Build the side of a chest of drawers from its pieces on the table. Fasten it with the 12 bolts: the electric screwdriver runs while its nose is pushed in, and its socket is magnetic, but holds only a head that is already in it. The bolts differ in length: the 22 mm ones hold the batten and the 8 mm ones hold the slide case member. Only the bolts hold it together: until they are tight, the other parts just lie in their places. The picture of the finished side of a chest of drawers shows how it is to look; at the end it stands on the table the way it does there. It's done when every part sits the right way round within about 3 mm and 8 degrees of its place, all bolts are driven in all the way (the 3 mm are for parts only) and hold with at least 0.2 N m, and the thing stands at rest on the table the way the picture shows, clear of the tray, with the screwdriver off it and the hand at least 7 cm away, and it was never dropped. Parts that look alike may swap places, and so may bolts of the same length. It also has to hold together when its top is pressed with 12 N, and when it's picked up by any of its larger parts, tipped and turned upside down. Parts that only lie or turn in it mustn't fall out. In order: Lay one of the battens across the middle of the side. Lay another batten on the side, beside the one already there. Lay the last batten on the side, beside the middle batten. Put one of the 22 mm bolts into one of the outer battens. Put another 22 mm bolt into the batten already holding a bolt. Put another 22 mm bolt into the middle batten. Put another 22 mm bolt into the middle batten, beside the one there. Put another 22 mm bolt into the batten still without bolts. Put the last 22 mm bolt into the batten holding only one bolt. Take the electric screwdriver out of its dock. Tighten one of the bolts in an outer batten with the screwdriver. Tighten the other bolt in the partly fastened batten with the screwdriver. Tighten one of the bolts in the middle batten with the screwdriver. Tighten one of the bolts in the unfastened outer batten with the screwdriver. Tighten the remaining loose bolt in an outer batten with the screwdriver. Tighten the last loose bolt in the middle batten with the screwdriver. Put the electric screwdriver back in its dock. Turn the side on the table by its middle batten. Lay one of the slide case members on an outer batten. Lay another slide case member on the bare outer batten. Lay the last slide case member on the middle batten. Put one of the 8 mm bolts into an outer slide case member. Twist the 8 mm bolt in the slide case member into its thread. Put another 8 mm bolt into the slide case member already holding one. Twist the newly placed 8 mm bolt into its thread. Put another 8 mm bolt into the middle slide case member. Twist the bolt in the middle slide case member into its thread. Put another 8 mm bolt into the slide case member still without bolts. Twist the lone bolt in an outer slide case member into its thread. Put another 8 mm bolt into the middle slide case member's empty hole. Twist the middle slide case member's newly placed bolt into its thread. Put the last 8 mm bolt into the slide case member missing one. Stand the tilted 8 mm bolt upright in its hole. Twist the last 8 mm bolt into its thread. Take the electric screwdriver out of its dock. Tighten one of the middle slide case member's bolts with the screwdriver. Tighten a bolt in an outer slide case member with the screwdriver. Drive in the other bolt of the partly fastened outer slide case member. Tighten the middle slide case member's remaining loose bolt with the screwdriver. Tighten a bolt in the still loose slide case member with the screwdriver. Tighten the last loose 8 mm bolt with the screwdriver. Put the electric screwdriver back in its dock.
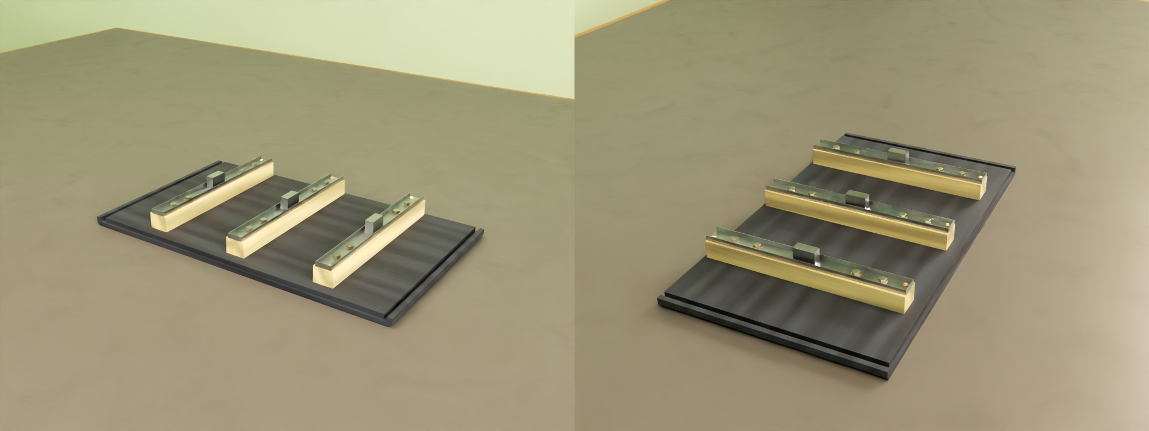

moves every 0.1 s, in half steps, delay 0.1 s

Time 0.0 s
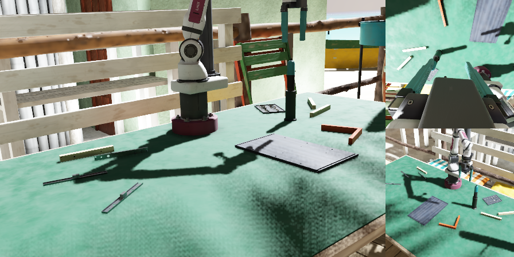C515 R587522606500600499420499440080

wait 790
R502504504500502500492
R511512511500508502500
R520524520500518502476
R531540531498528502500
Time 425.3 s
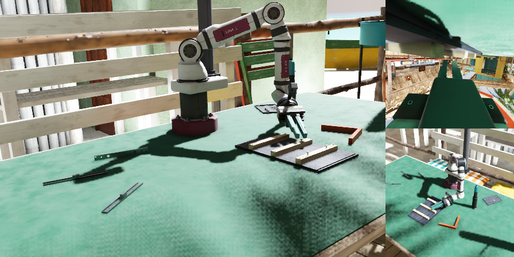C515 R578588541504531405600501504011

hold
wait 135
R500498500
R500484500
R506468499500502496500
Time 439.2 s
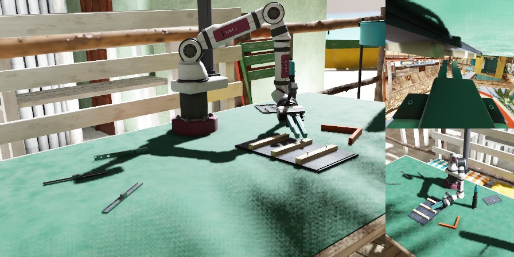C515 R578588541504531405600501505011

R532464495502506484500
R561466491503510472500
R586476495506514461500
R599488505509516455500
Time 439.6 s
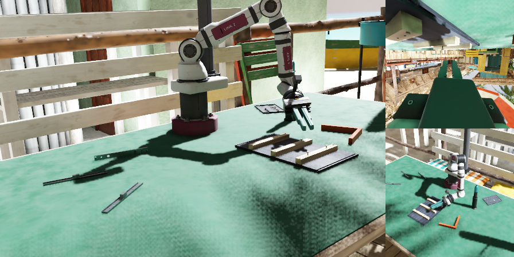C515 R585581540503532405599490500011

R600496530517514452500
R595500556523510453500
R586504573525508455500
R579506580528506459500
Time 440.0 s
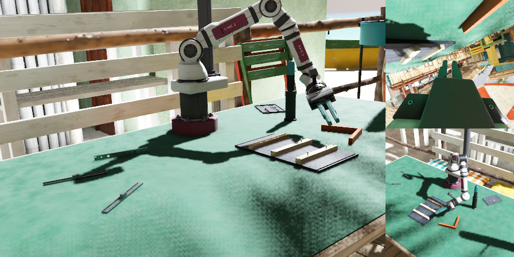C515 R605579546505541409590458486011

R573510585530504463500
R568512589532504464500
R558512594533504466500
R553512597535506470500
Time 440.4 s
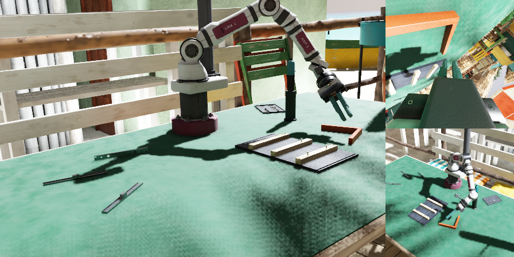C515 R621581563514556419574439471011

R545512600535506474500
R537512605536506478500
R528514610536508482500
R520516612535508486500
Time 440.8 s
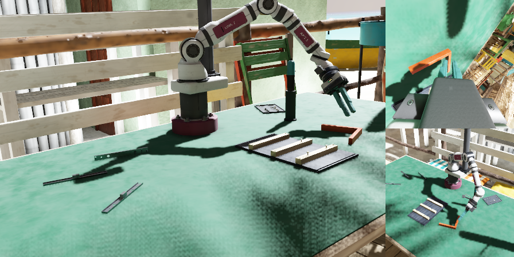C515 R631583584523571433560436452011

R512514611535506490500
R504512610535506492500
R496510611534506496500
R490508612532504499500
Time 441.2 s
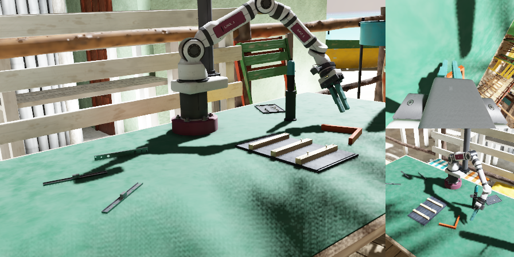C515 R633586608526583451551445434011

R482508611532506501500
R474510609532506501500
R468510610532506503500
R461508609531508505500
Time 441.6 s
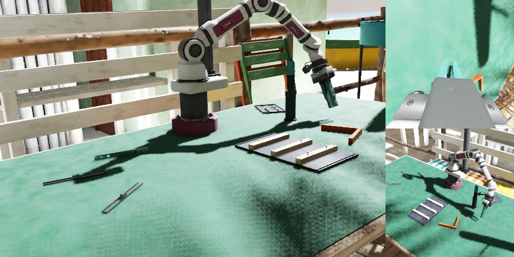C515 R631587628526591467548458423011

R455506605529510505500
R449506602529510505500
R442506599529510507500
R436504595527510509500
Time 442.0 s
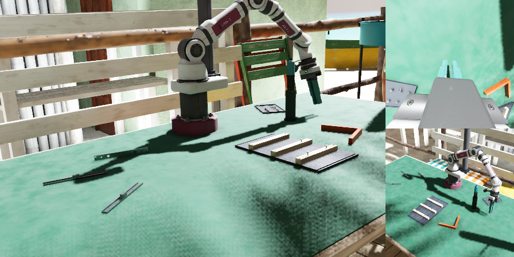C515 R621588654522597487542478412011

R431502590525510509500
R429500586523510510500
R426500582523512510500
R422500579523512510500
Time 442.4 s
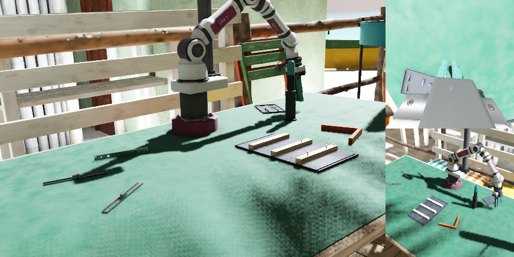C515 R608589673517598502536496407011

R415502573521512510500
R411502566517512508500
R404502546511512505500
R400504527506512503500
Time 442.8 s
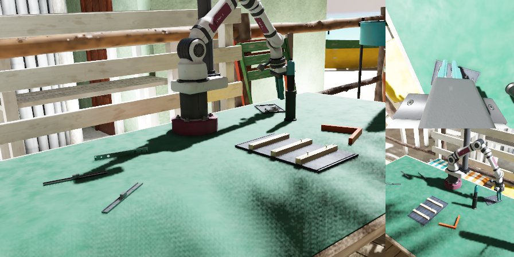C515 R591589689514598515527511404011

R415512511504510502500
R436520503500508500500
R462526500
R486528500
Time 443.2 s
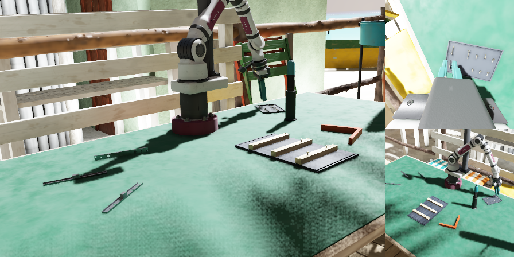C515 R575590692515597517520514403011

R496518498
hold
hold
R500502500
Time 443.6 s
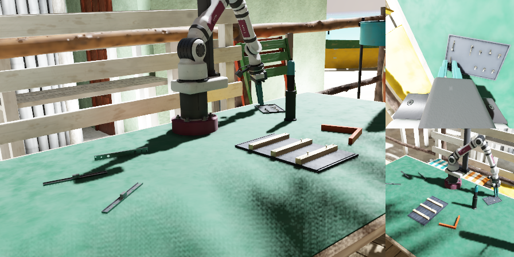C515 R572594692515597516519513403011

hold
R500500500
hold
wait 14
R500504500
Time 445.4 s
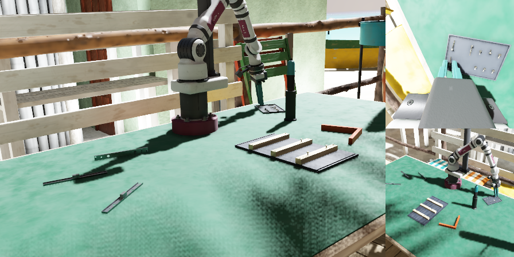C515 R572595692515598516519513403011

R498508498
R500510498
R500510500500498500500
hold
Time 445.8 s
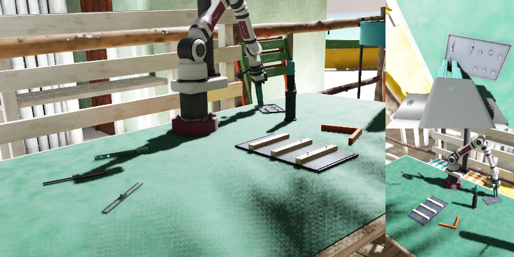C515 R572596692515598516519513403011

R500502500
R500502500500500500489
hold
hold
hold
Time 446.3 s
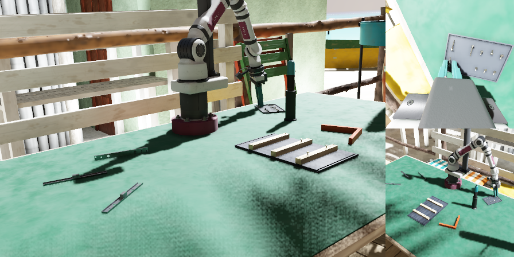C515 R572596692515598516520513403006

hold
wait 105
R500498500
R500484500
R497468508
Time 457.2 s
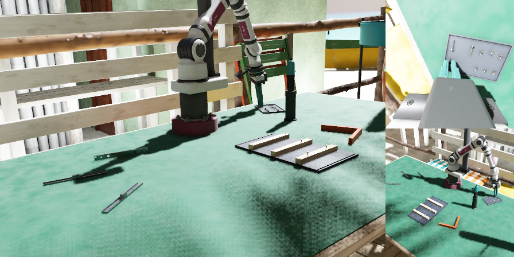C515 R572596692515598517520513403006

R491462529
R494466541500502502500
R511476531502508504500
R533486509502516504500
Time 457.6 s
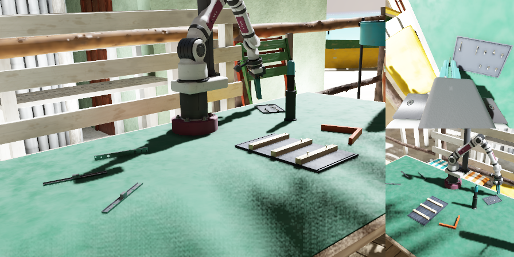C515 R571589697515598516519513403006

R556494482503524506500
R574498460503528506500
R585498445505532506500
R586498435505534506500
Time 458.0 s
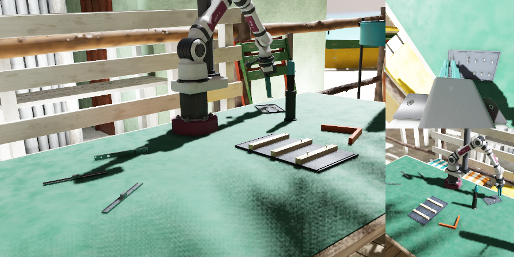C515 R582587694512598516503516401006

R585500429503534506500
R583500427503534506500
R578498423505534508500
R572498418507534507500
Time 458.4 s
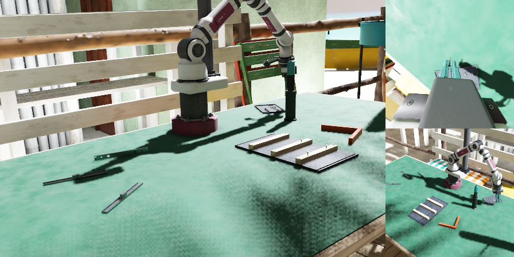C515 R599587680511598516478519404006

R567498414507532507500
R563496413509532507500
R558496407509534507500
R552500404509534507500
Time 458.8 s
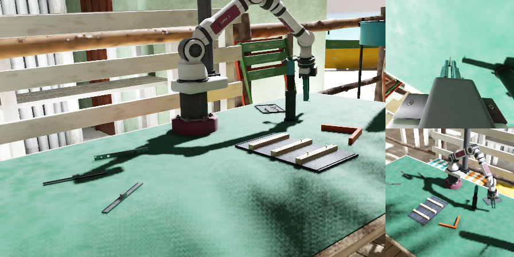C515 R614586663509597521454522414006

R546500403511532507500
R540498401513532507500
R533498396513532507500
R526498391513532507500
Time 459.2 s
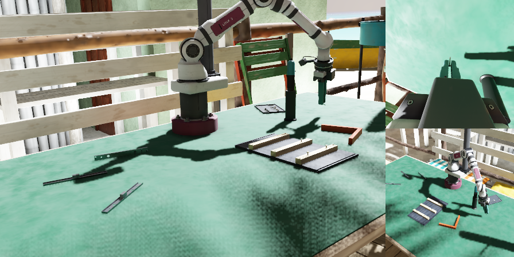C515 R625586639509595528431526432006

R519498391515532506500
R511498392517532506500
R504498391517532506500
R498498392519532506500
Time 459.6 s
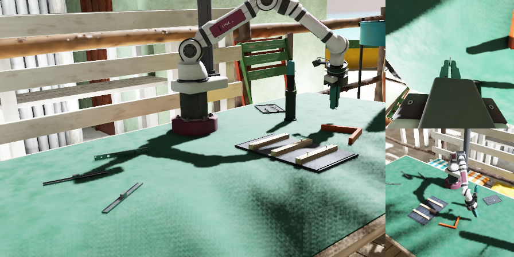C515 R628585616512592538416530454006

R491498394519532506500
R483500399521532506500
R475498400521532506500
R467496399523532504500
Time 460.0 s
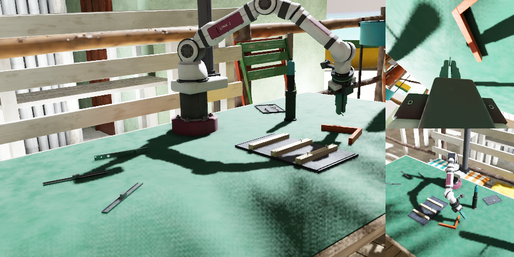C515 R626585594518586549407531480006

R459496400522532502500
R455498402524534501500
R450498407525534503500
R444496409526534501500
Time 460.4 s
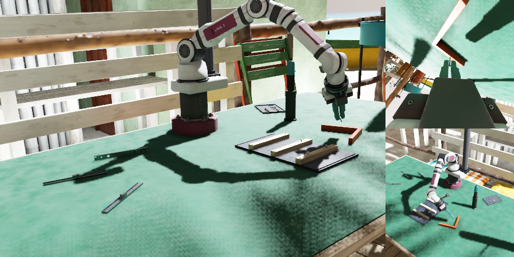C515 R618584575529577556405531506006

R436496412526536499500
R429496417528538499500
R425498424528538497500
R422498428528538497500
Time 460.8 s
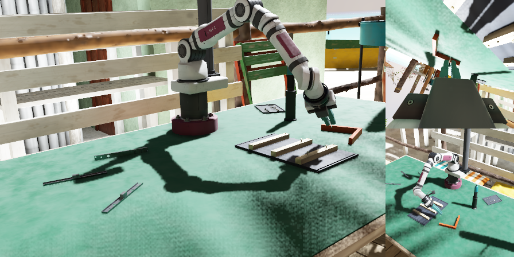C515 R603582554548563561413526541006

R417498435530540497500
R413498439530542495500
R410498445531544493500
R406498450531544491500
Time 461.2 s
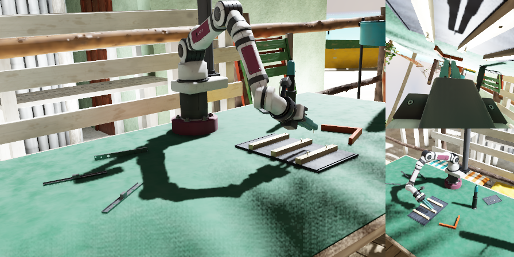C515 R585582540569548555432518571006

R407500458533542488500
R416504463531536489500
R437514473525526489500
R460522482517516492500
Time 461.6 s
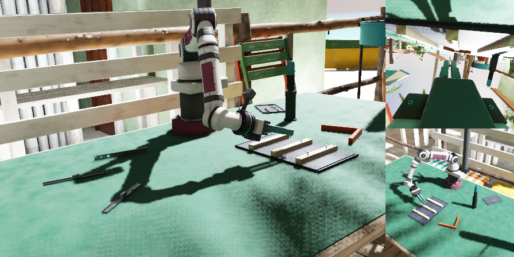C515 R566582530586530540457504590006

R481528492
R494526499
R500514502
hold
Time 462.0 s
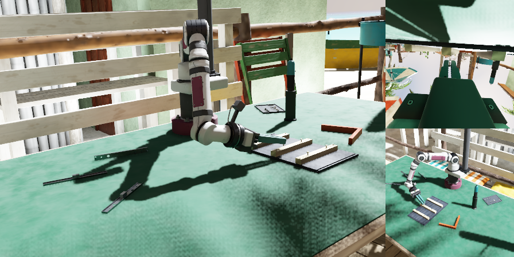C515 R562586529589525538461500592006

hold
R500500500
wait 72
R498502500
hold
R498504498
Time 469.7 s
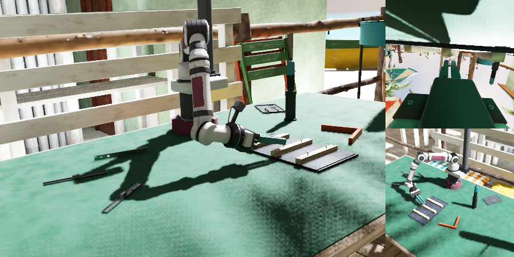C515 R562587529589526538461500592006

hold
hold
R498500500
hold
